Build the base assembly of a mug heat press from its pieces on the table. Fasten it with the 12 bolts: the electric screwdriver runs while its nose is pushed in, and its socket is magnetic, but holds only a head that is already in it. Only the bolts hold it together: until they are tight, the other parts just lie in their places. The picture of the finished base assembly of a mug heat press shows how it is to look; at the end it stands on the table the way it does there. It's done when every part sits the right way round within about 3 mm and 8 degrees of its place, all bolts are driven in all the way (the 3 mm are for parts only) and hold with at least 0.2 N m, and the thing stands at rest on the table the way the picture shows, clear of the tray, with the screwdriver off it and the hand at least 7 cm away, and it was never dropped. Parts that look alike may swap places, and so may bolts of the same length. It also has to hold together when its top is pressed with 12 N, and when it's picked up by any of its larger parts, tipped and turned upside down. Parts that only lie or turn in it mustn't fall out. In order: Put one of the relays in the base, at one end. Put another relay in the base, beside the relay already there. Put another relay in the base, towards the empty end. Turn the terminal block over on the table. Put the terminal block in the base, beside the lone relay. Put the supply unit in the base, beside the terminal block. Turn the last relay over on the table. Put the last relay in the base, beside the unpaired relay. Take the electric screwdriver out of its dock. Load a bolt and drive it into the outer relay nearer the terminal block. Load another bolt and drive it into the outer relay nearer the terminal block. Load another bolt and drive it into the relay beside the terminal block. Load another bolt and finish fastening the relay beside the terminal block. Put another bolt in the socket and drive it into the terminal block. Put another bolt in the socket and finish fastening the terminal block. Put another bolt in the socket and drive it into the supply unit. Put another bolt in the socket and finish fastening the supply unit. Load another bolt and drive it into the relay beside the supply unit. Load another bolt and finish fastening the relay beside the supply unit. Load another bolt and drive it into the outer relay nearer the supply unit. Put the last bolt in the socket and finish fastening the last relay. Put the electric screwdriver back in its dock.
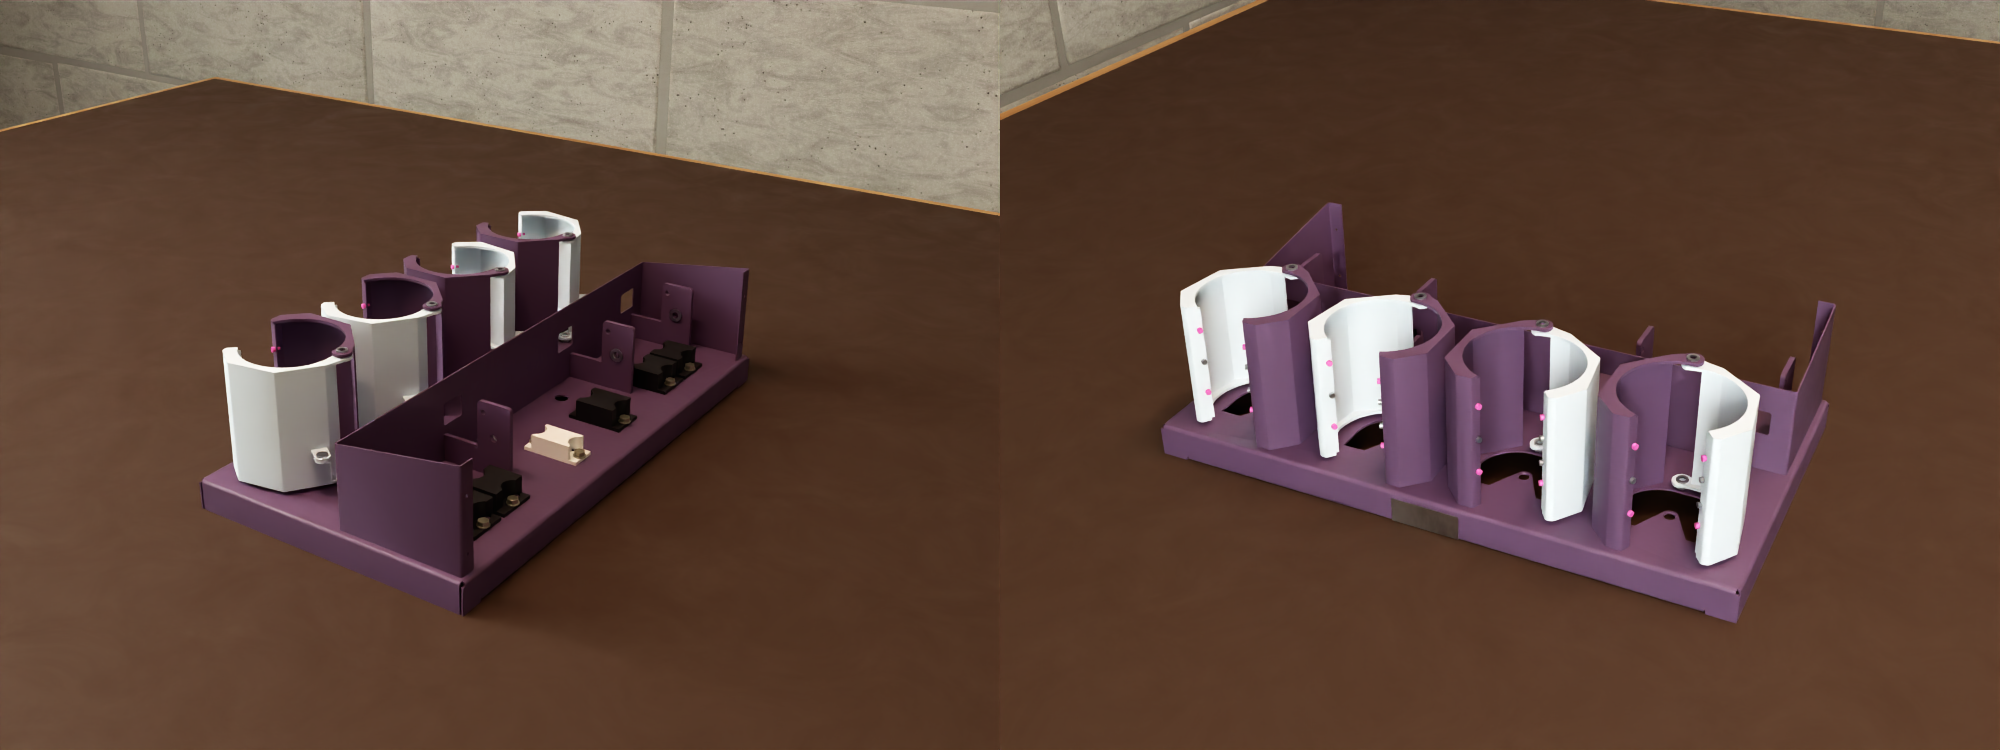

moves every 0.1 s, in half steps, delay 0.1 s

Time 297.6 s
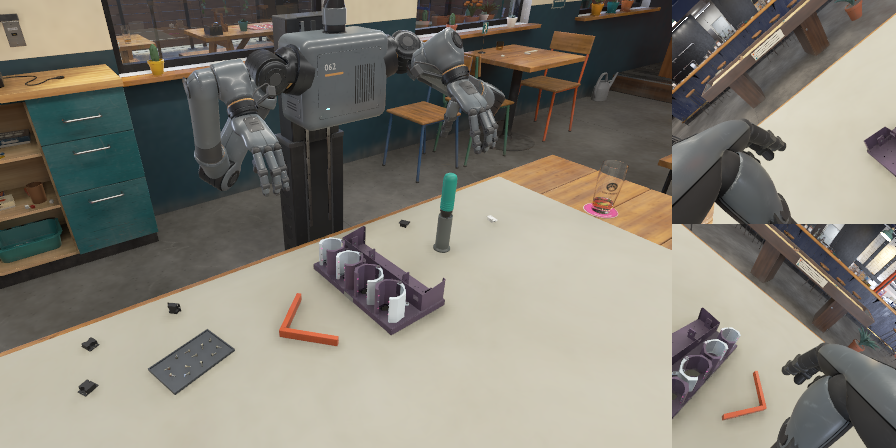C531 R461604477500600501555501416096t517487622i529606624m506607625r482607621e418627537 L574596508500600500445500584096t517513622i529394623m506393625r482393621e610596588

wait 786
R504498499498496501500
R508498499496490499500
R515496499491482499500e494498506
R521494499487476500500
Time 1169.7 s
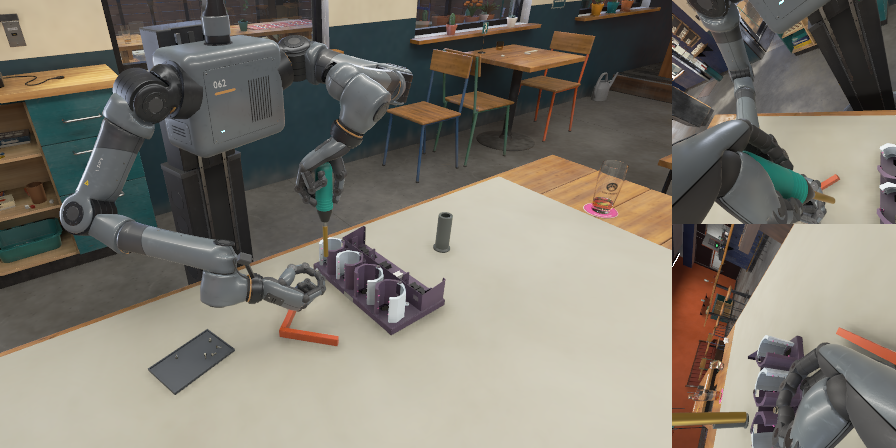C531 R488655456565493575567552447000t517538607i524550608m506544568r487541560e360623471 L492609460509599490599489487028t517474623i526429624m506431624r486457556e534571542

R522502526 Li501513497m499512496
R512500517 Li501513497m499512496
R505498509 Li501513497m499512496
Li501513497m499512496
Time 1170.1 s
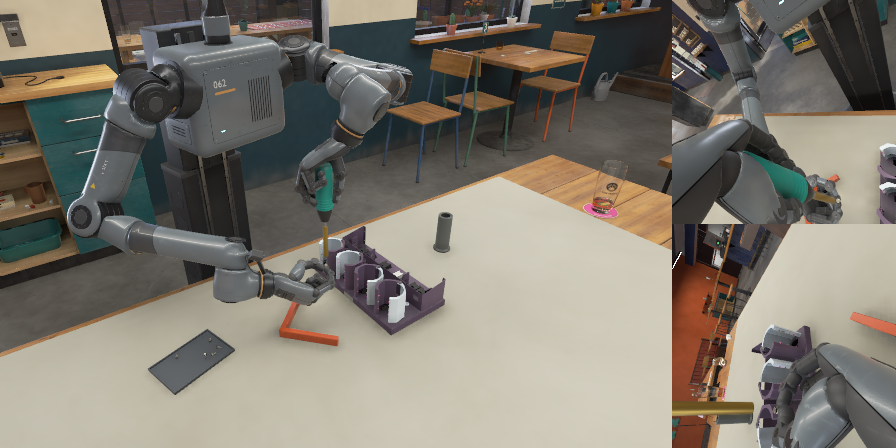C531 R492655461565492576567552447000t517538607i524550608m506544568r487541560e363625472 L492609460509599490599489487028t517474623i526429624m506431624r486457556e534571542

Li501513497m499512496
Li501513497m499512496
Li501513497m499512496
Li501513497m499512496
Li501513497m499512496
Li501513497m499512496
Li501513497m499512496
Li501513497m499512496
Li501513497m499512496
Li501513497m499512496
Li501513497m499512496
Li501513497m499512496
Li501513497m499512496
Li501513497m499512496
Li501513497m499512496
Li501513497m499512496
Li501513497m499512496
Li501513497m499512496
Li501513497m499512496
Li501513497m499512496
Li501513497m499512496
Li501513497m499512496
Li501513497m499512496
Li501513497m499512496
Li501513497m499512496
Li501513497m499512496
Li501513497m499512496
Li501513497m499512496
Li501513497m499512496
Li501513497m499512496
Lt503474491i501513497m499512496
Li501513497m499512496
Li501513497m499512496
Li501513497m499512496
Li501513497m499512496
Li501513497m499512496
Li501513497m499512496
Li501513497m499512496
Li501513497m499512496
Li501513497m499512496
Li501513497m499512496
Li501513497m499512496
Li501513497m499512496
Li501513497m499512496
Li501513497m499512496
Li501513497m499512496
Li501513497m499512496
Li501513497m499512496
Li501513497m499512496
Li501513497m499512496
Li501513497m499512496
Li501513497m499512496
Li501513497m499512496
Li501513497m499512496
Li501513497m499512496
Li501513497m499512496
Li501513497m499512496
Li501513497m499512496
Lt502474491i501513497m499512496
Li501513497m499512496
Li501513497m499512496
Li501513497m499512496
Li501513497m499512496
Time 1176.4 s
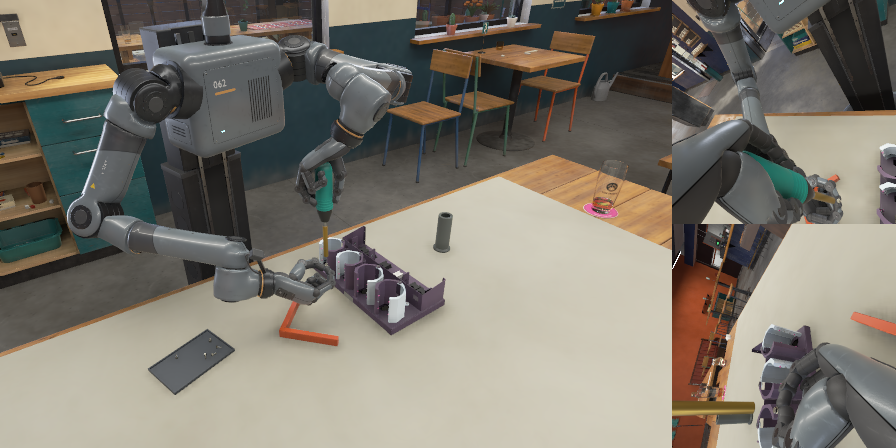C531 R492655461565493576567552447000t517538607i524550608m506544568r487541560e363625472 L492609460509599490599489487028t517474623i526429624m506431624r486457556e534571542

Li501513497m499512496
Li501513497m499512496
Li501513497m499512496
Li501513497m499512496
Li501513497m499512496
Li501513497m499512496
Li501513497m499512496
Li501513497m499512496
Li501513497m499512496
Li501513497m499512496
Li501513497m499512496
Li501513497m499512496
Li501513497m499512496
Li501513497m499512496
Li501513497m499512496
Li501513497m499512496
Li501513497m499512496
Li501513497m499512496
Rt501503499 Li501513497m499512496
Lt503474491i501513497m499512496
Li501513497m499512496
Li501513497m499512496
Li501513497m499512496
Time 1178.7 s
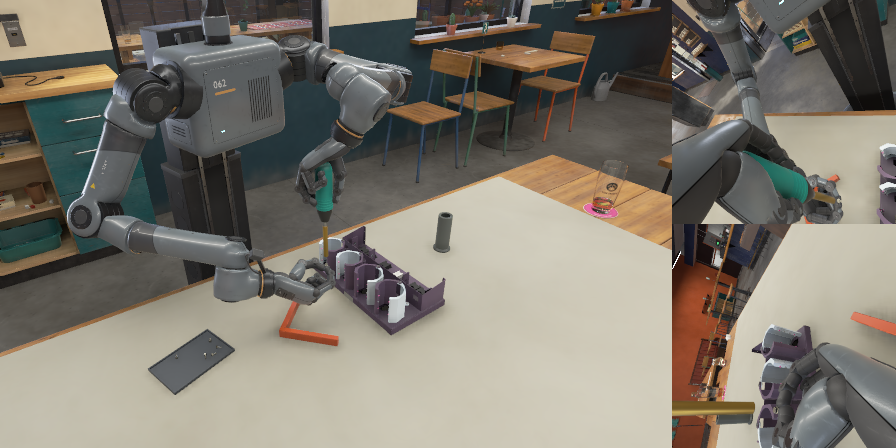C531 R492655461565493576567552447000t517539607i524550609m506544568r487541560e363625472 L492609460509599490599489487028t517474623i526429624m506431624r486457556e534571542

Li501513497m499512496
Li501513497m499512496
Li501513497m499512496
Li501513497m499512496
Li501513497m499512496
Li501513497m499512496
Li501513497m499512496
Li501513497m499512496
Li501513497m499512496
Li501513497m499512496
Li501513497m499512496
Li501513497m499512496
Li501513497m499512496
Li501513497m499512496
Li501513497m499512496
Li501513497m499512496
L499500503i501513497m499512496
L499506503i501513497m499512496
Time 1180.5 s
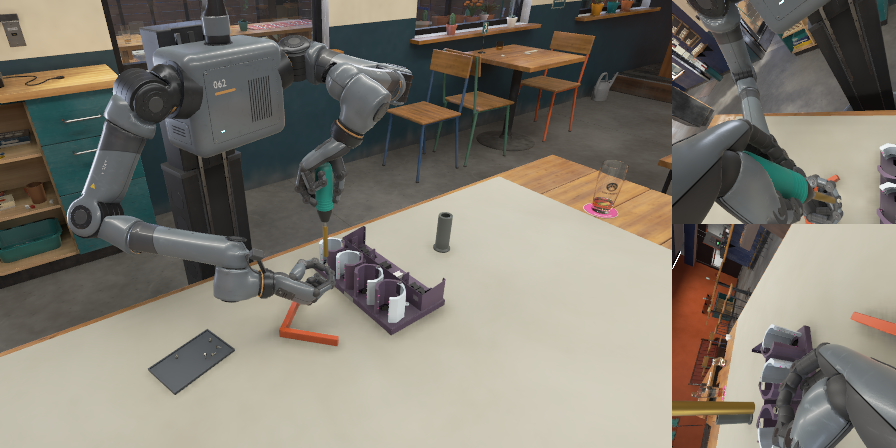C531 R492655461565493576567552447000t517539607i524550609m506544568r487541560e363625472 L492609460509599490599489487028t517474623i526429624m506431624r486457556e534571542

L499512503500498500500i501513497m499512496
L499518503i501513497m499512496
L499518504500498500500i501513497m499512496
L499514503i501513497m499512496
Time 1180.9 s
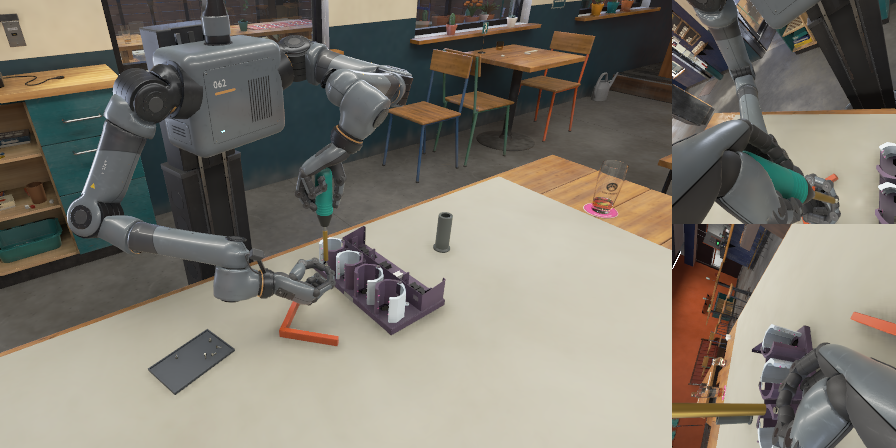C531 R492655461565493576567552447000t517539607i524550609m506544568r487541560e363625472 L492613461510599490599489488028t517474623i526429624m506431624r486457556e534574543

L498508501i501513497m499512496
L498504501i501513497m499512496
Li501513497m499512496
L500498500i501513497m499512496
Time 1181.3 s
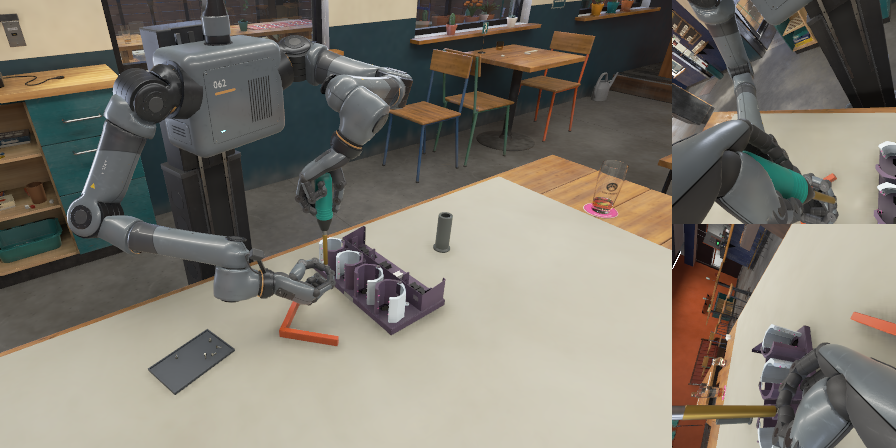C531 R492655461565493576567552447000t517539607i524550609m506544568r487541560e363625472 L491615461509599490599489488028t517474623i526429624m506431624r486457556e534574543

L501498502500496500500t502474491i501513497m499512496
L501498504500492500500i501513497m499512496
L499498503500490500500i501513497m499512496
L496498499500492500500i501513497m499512496e503494503
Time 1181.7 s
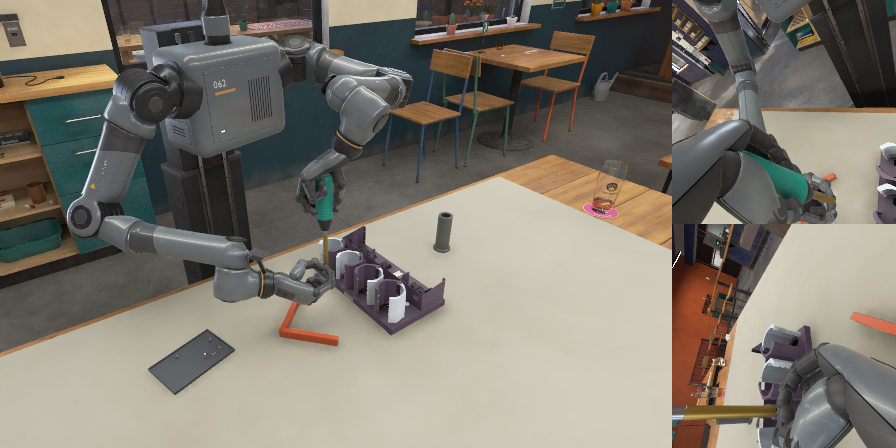C531 R492655461565493576567552447000t517539607i524550609m506544568r487541560e363625472 L492615461510599491599489492028t517474623i526429624m506431624r486457556e534575544

L497498499500500500500i501513497m499512496
L501498497500508500500i501513497m499512496
L503498501500512500500i501513497m499512496
L499498504500514500500i501513497m499512496
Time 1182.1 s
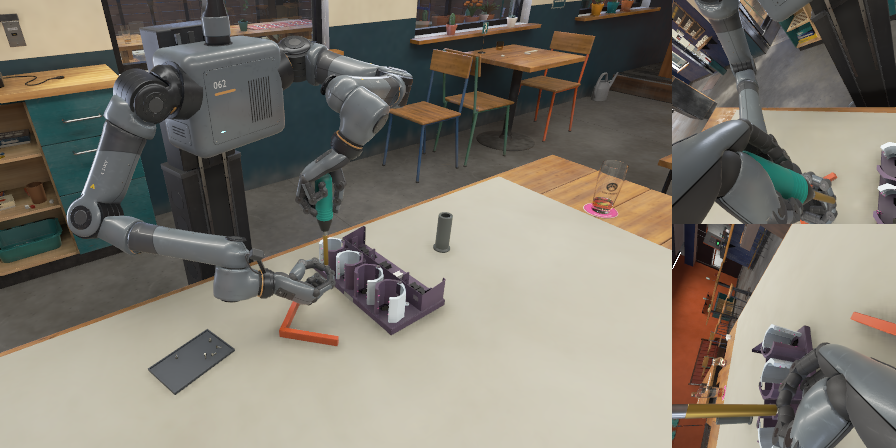C531 R492655461565493576567552447000t517539607i524550609m506544568r487541560e362625472 L492615461510599491599489491028t517474623i526429624m506431624r486457556e534574544

L497498503500512500500i501513497m499512496
L496498499500510500500i501513497m499512496
L497498499i501513497m499512496
L502498499500498500500i501513497m499512496
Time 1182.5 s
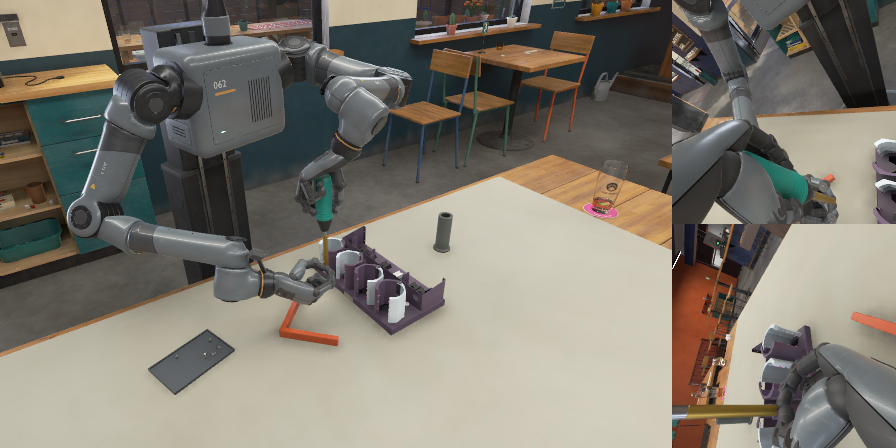C531 R492655461565493576567552447000t517539607i524550608m506544568r487541560e362625472 L491615461509599490598489482028t517475623i526430624m506431624r486457556e533574542

L503500501500492500500i501513497m499512496
L501500502498490501500i501513497m499512496
L499500503498492501500i501513497m499512495
L498498501500496500500i501513497m499512496
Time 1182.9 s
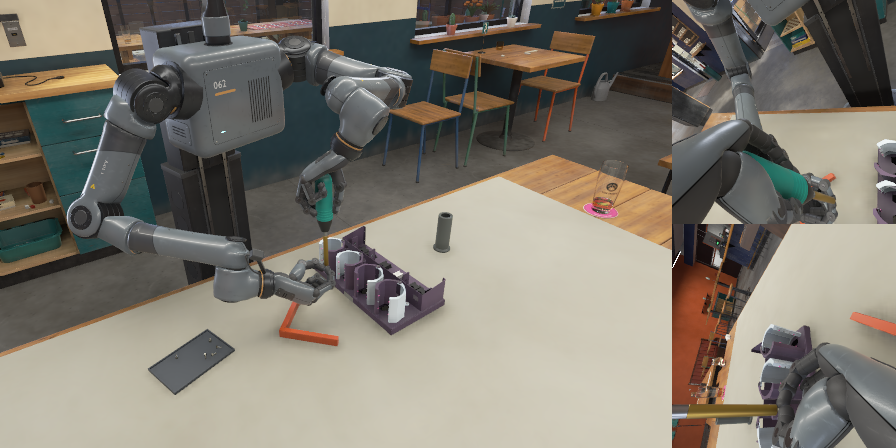C531 R492655461565493576567552447000t517539607i524550609m506544568r487541560e362625472 L492615461510599490599489488028t517475623i526430624m506431624r486457556e534574543

L500494500i501513497m499512496
L500490500i501513497m499512496
L500486500i501513497m499512496
L498486501t503474491i501513497m499512495
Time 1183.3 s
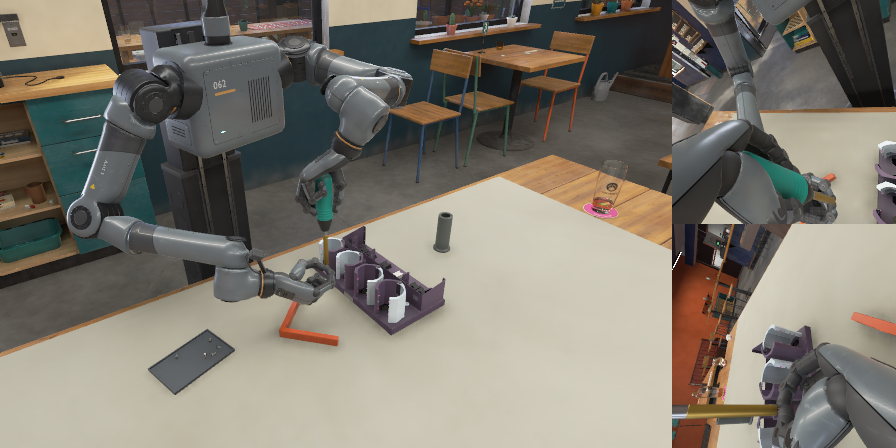C531 R492655461565492576567552447000t518539607i524550609m506544568r487541560e362625471 L492615461510599491599489489028t517475623i526430624m506431624r486457556e534574543

L499488503i501513497m499512495
Rt500502500 Li501513497m499512496
Li501513497m499512496
Rt500502499 Li501513497m499512496
Li501513497m499512496
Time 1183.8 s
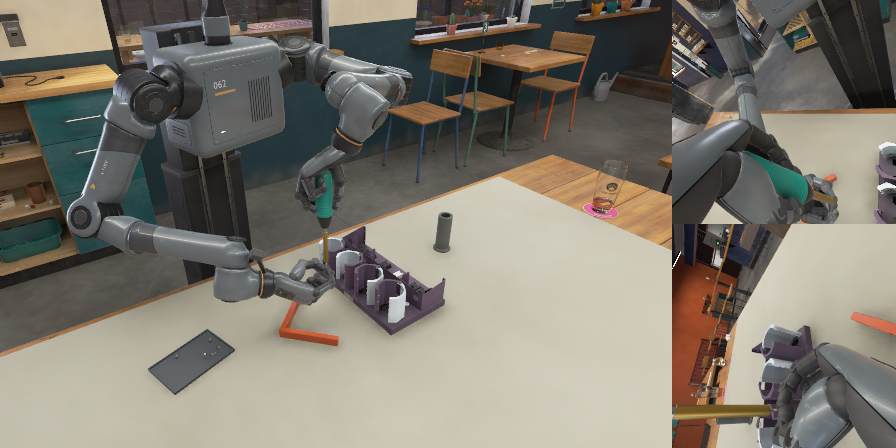C531 R492655461565493576567552447000t517540607i524549608m506544568r487541560e362625471 L492613461510599490599489489028t517475623i526430624m506431624r486457556e534573543

Li501513497m499512496
Li501513497m499512496
Li501513497m499512496
Li501513497m499512496
Li501513497m499512496
Li501513497m499512496
Li501513497m499512496
Li501513497m499512496
Li501513497m499512495
Li501513497m499512495
Li501513497m499512496
Li501513497m499512496
Li501513497m499512496
Li501513497m499512496
Li501513497m499512496
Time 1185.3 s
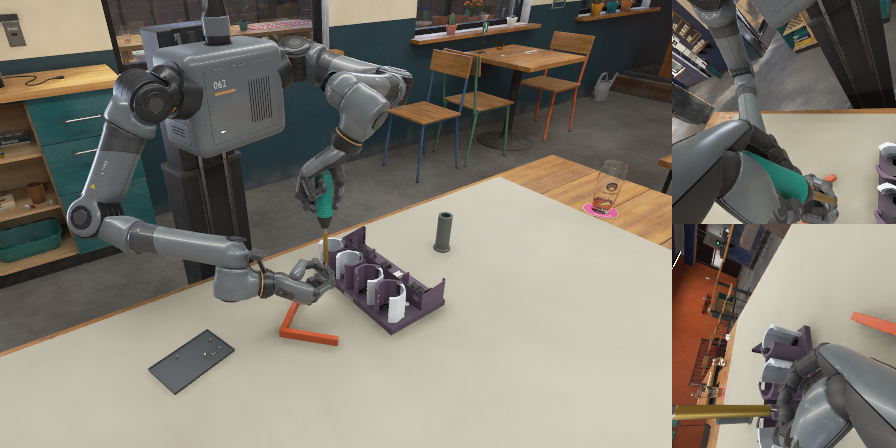C531 R492655461565493576567552447000t517540607i524549608m506544568r487541560e362625471 L492613461510599490599489489028t517475623i526430624m506431624r486457556e534573543

Li501513497m499512496
Li501513497m499512496
Li501513497m499512496
Li501513497m499512496
Li501513497m499512496
Li501513497m499512496
Li501513497m499512496
Li501513497m499512496
Li501513497m499512496
Li501513497m499512496
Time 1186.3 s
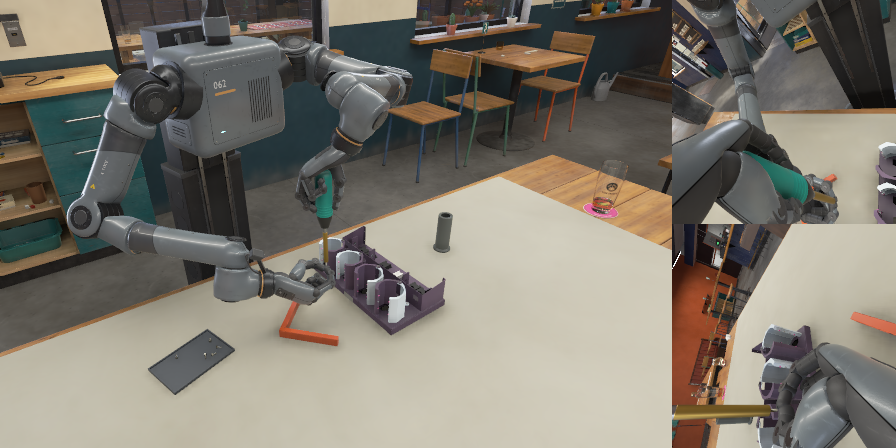C531 R492655461565493576567552447000t517540607i524549608m506544568r487541560e362625471 L492613461510599490599489489028t517474623i526430624m506431624r486457556e534573543

Li501513497m499512496
Li501513497m499512496
Li501513497m499512496
Li501513497m499512496
Li501513497m499512496
Li501513497m499512496
Li501513497m499512496
Li501513497m499512496
Li501513497m499512496
Li501513497m499512496
Li501513497m499512496
Li501513497m499512496
Li501513497m499512496
Li501513497m499512496
Li501513497m499512496
Li501513497m499512496
Li501513497m499512496
Li501513497m499512496
Li501513497m499512496
Li501513497m499512496
Li501513497m499512495
Li501513497m499512495
Li501513497m499512496
Li501513497m499512496
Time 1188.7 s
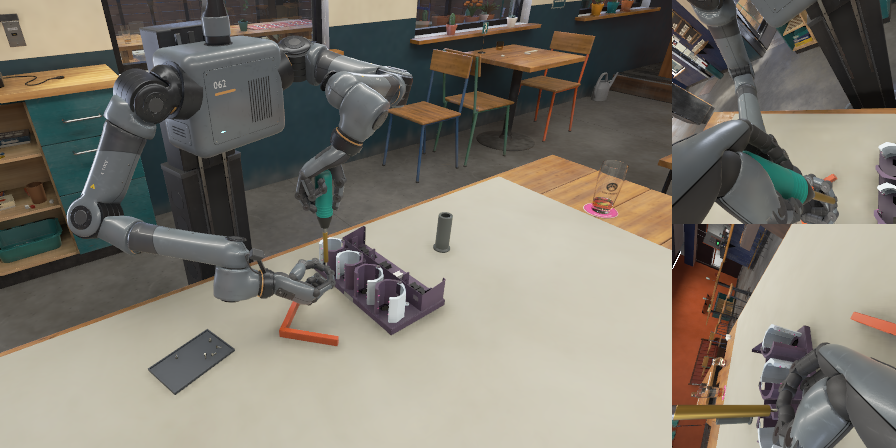C531 R492655461565493576567552447000t517540607i524549608m506544568r487541560e362625471 L492613461510599490599489489028t517475623i526430624m506431624r486457556e534573543

Li501513497m499512496
Lt504474491i501513497m499512496
Rt500499500i500502500m500500501r500500501 L500494500i501513497m499512496
Rt500496501i501507501m500500505r500499504 L500492500i501513497m499512496
R497500499t500494501i501510501m500500506r500499505 L498488501t503474491i501513497m499512496
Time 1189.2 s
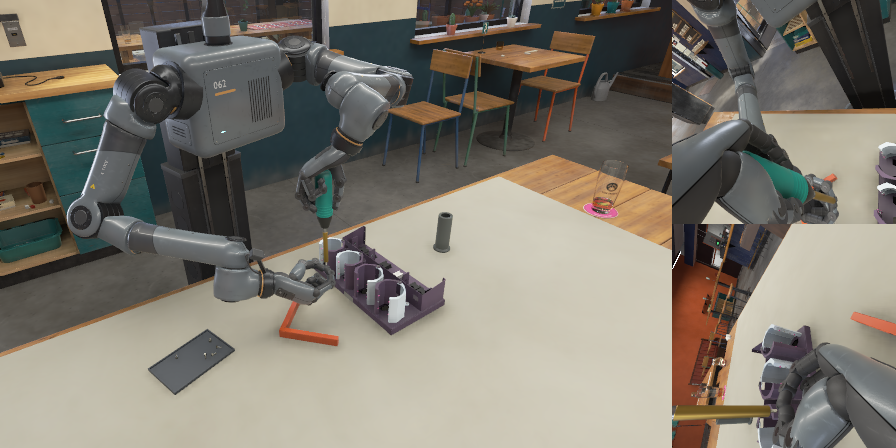C531 R492655461565493576567552447000t517540607i524549608m506544568r487541560e362625471 L492613461510599490599489489028t518474623i526429624m506431624r486457556e534573543

R494500496t500494501i501509501m500500505r500499505 L498484501i501513497m499512496
R487500486m500500503 L501482502t502474491i501513497m499512496
R476500474 L504478505i501513497m499512496
R462498464497504503500t500497500i500503500 L512474511i501513497m499512496
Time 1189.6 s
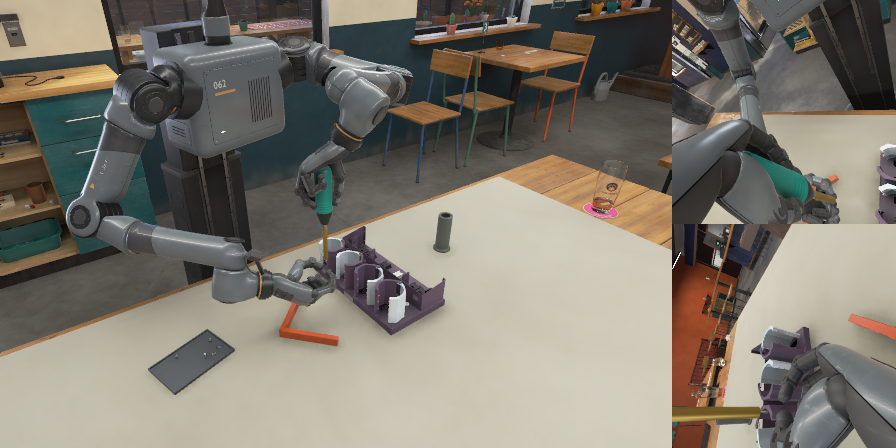C531 R491655460565493576567552447002t517533608i525559609m506544574r487540566e362625471 L492611461510599490599489489028t518474623i526429624m506431624r486457556e534572543

R449496456490508508500 L524470519500502500500i501513497m499512496
R433494453484516514500 L539470533500504500500i501513497m499512495e518484532
R422494457479524520500 L552476545i501513497m499512495
R419496467477528525500 L559490554500504500500i501513497m499512496
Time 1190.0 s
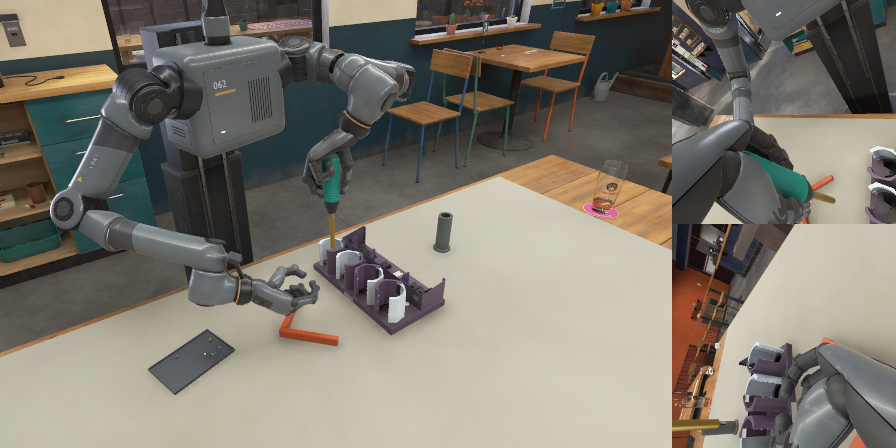C531 R480655450570502571560552439005t517531608i525562609m506543575r487540566e353619471 L497605465510599490599489487028t517474623i526429624m506431624r486457556e537570547

R421496473476530528500e438464560 L563506554i501513497m499512496
R419500473475534532500 L566524555502504499500i501513497m499512496
R414506471475538536500 L567538557502504499500i501513497m499512496
R410510468475540538500 L561556553500504500500i501513497m499512496
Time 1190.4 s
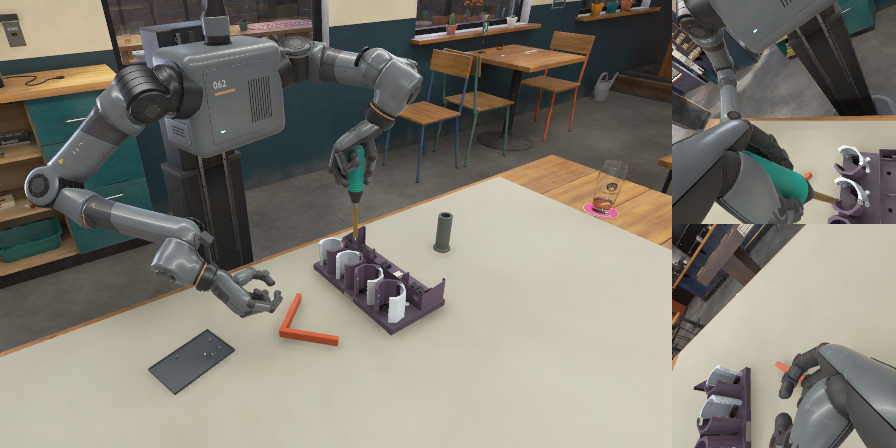C531 R463656442580530551533549419006t517531608i525562609m506543575r487540566e339611483 L511606476509599490598489485028t517474623i526429624m506431624r486457556e541571560

R410514466478540541500 L554568545500504500500i501513497m499512496e504518549
R410518466482540545500 L542576534502504499500i501513497m499512496
R412520465484540546500 L532576525i501513497m499512495
R414524466488540544500e543528568 L520566516500502500500i501513497m499512495
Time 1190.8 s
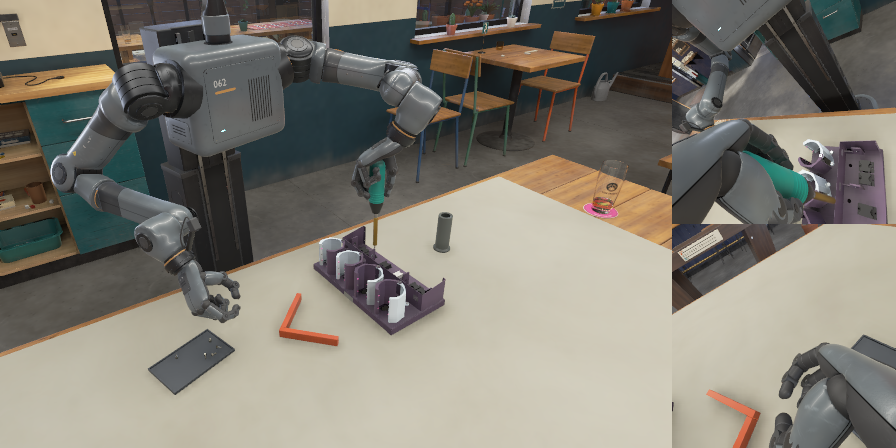C531 R443659434577561521494539408006t517531608i525562609m506543575r487540566e340614508 L523621486509599490598489482028t517474623i526429624m506431624r486457556e542575571

R415528468491540546500 L514548510499504498500i501513497m499512496
R420534471494540549500 L506528504i501513497m499512496
R426538471497540547500 L500512500500500500500i501513497m499512496
R436540474500536542500 Lt502474491i501513497m499512496
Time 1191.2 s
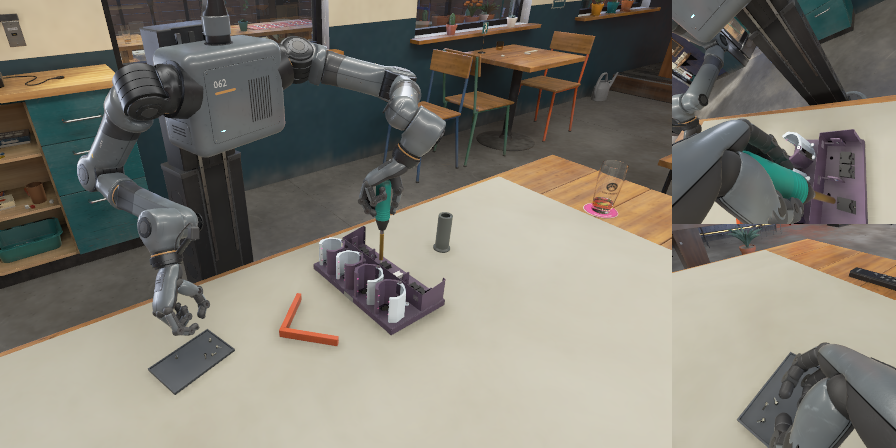C531 R423666426554584496457523413006t517531608i525562609m506543575r487540566e348619518 L526633489509599490597489480028t517474623i526429624m506431624r486457556e541580573

R448540478502530537500 Li501513497m499512496
R465532485504522528500 Li501513497m499512496
R480524492502516518500 Li501513497m499512495
R490514497501508510500 Li501513497m499512495
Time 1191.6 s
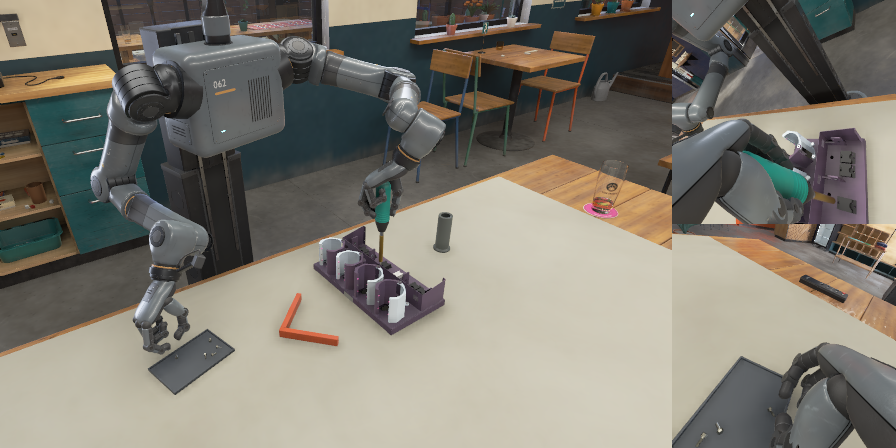C531 R411674421527595488434509425006t517531608i525562609m506543575r487540566e355625515 L526633489509599490597489480028t517474623i526429624m506431624r486457556e541580573

Li501513497m499512495
Li501513497m499512496
Li501513497m499512496
Li501513497m499512496
Li501513497m499512496
Li501513497m499512496
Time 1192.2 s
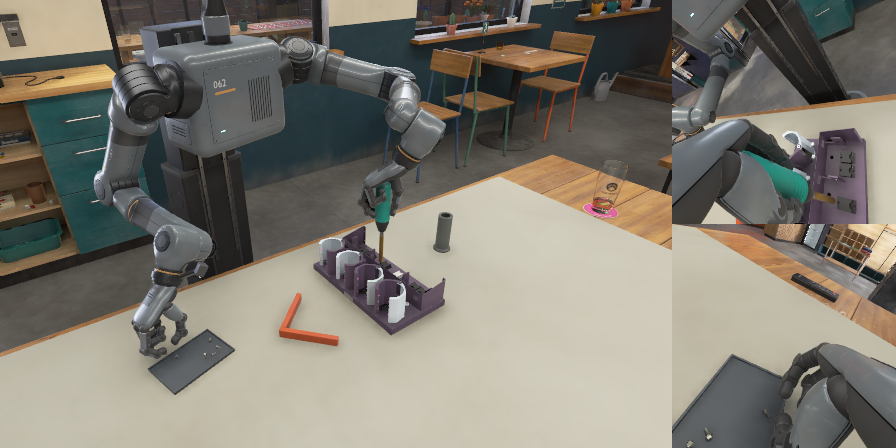C531 R409676420523597487431507428006t517531608i525562609m506543575r487540566e357627514 L526633489509599490597489480028t517474623i526429624m506431624r486457556e541580573

R500500500 Li501513497m499512496
Li501513497m499512496
Li501513497m499512496
Li501513497m499512496
Li501513497m499512496
Lt502474491i501513497m499512495
Li501513497m499512495
Li501513497m499512496
Li501513497m499512496
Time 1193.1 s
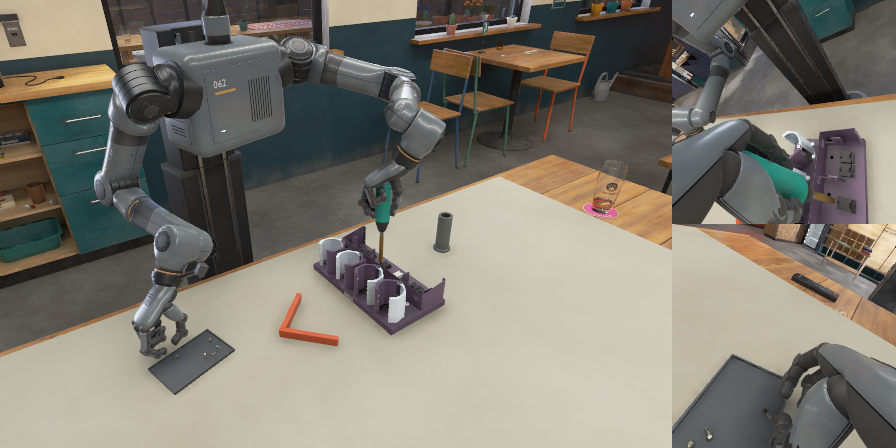C531 R409676420523597487431507428006t517531608i525562609m506543575r487540566e357627514 L526633489509599490597489480028t517474623i526429624m506431624r486457556e541580573

Li501513497m499512496
Li501513497m499512496
Li501513497m499512496
Li501513497m499512496
Li501513497m499512496
Li501513497m499512496
Li501513497m499512496
Li501513497m499512496
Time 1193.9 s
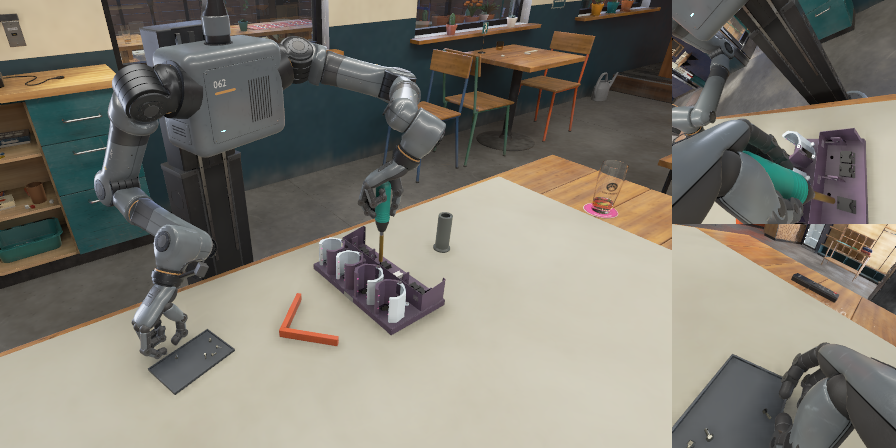C531 R409676420523597487431507428006t517531608i525562609m506543575r487540566e357627514 L526633489509599490597489480028t517474623i526429624m506431624r486457556e541580573

Li501513497m499512496
Li501513497m499512496
Li501513497m499512496
Li501513497m499512496
Li501513497m499512496
Li501513497m499512496
Li501513497m499512496
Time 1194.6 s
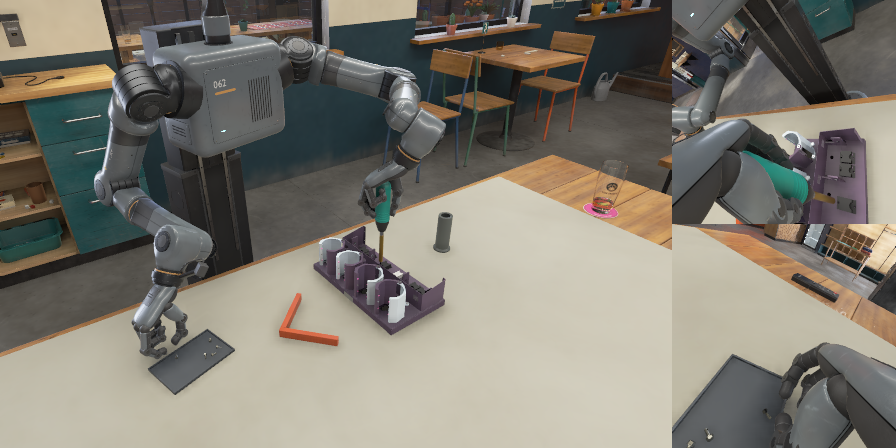C531 R409676420523597487431507428006t517531608i525562609m506543575r487540566e357627514 L526633489509599490597489480028t517474623i526429624m506431624r486457556e541580573

Li501513497m499512496
Li501513497m499512496
Li501513497m499512496
Li501513497m499512496
Li501513497m499512496
Li501513497m499512496
Li501513497m499512496
Li501513497m499512496
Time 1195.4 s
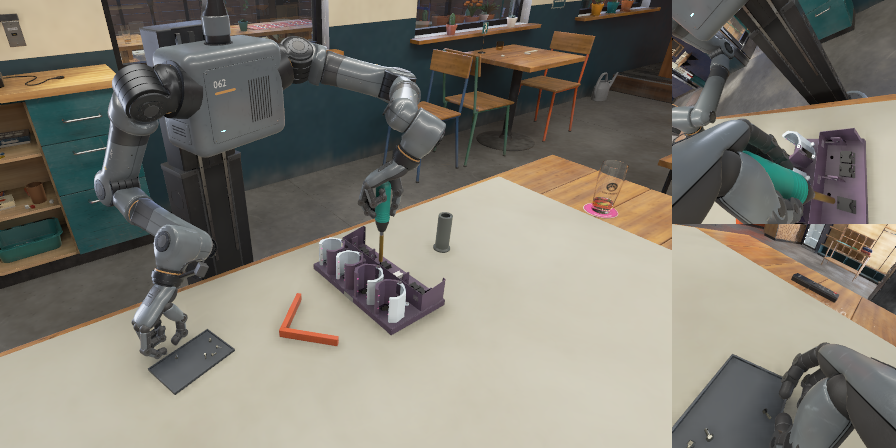C531 R409676420523597487431507428006t517531608i525562609m506543575r487540566e357627514 L526633489509599490597489480028t517474623i526429624m506431624r486457556e541580573

Li501513497m499512496
Li501513497m499512496
Li501513497m499512496
Li501513497m499512496
Li501513497m499512496
Li501513497m499512496
Li501513497m499512496
Li501513497m499512496
Li501513497m499512496
Li501513497m499512496
Li501513497m499512496
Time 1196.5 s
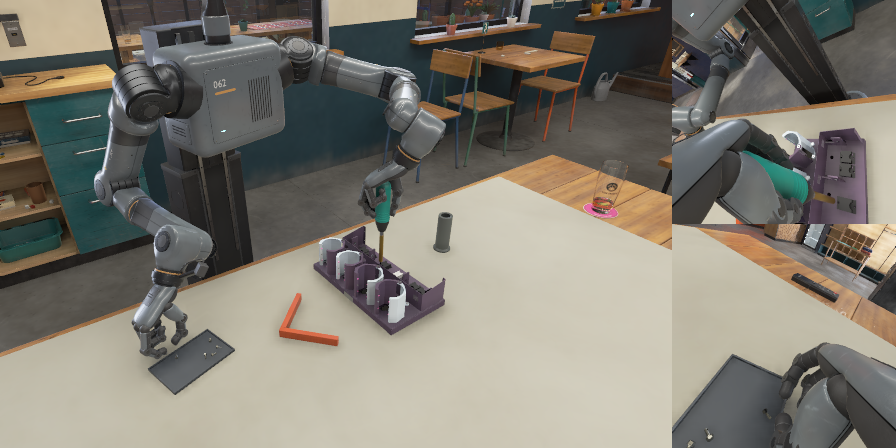C531 R409676420523597487431507428006t517531608i525562609m506543575r487540566e357627514 L526633489509599490597489480028t517474623i526429624m506431624r486457556e541580573

Li501513497m499512496
Li501513497m499512496
Li501513497m499512496
Li501513497m499512496
Li501513497m499512496
Li501513497m499512496
Li501513497m499512496
Li501513497m499512496
Li501513497m499512496
Li501513497m499512496
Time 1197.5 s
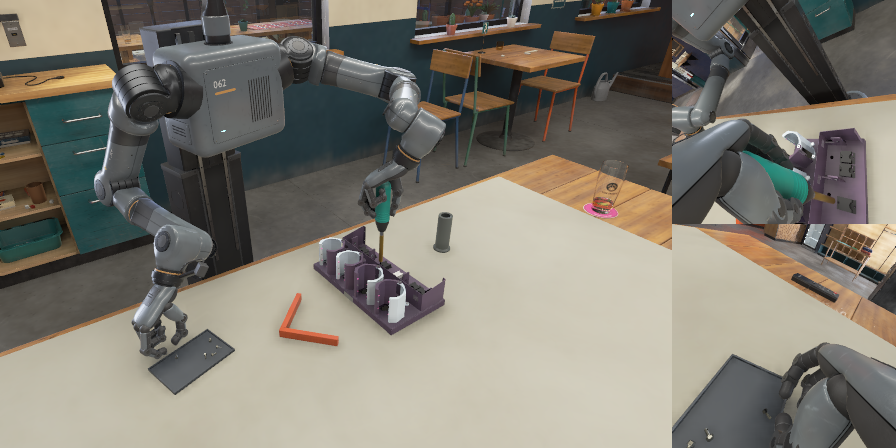C531 R409676420523597487431507428006t517531608i525562609m506543575r487540566e357627514 L526633489509599490597489480028t517474623i526429624m506431624r486457556e541580573

Li501513497m499512496
Li501513497m499512496
Li501513497m499512496
Li501513497m499512496
Li501513497m499512496
Li501513497m499512496
Li501513497m499512496
Li501513497m499512496
Li501513497m499512496
Li501513497m499512496
Li501513497m499512496
Li501513497m499512496
Li501513497m499512496
Li501513497m499512496
Li501513497m499512496
Li501513497m499512496
Li501513497m499512496
Li501513497m499512496
Li501513497m499512496
Li501513497m499512496
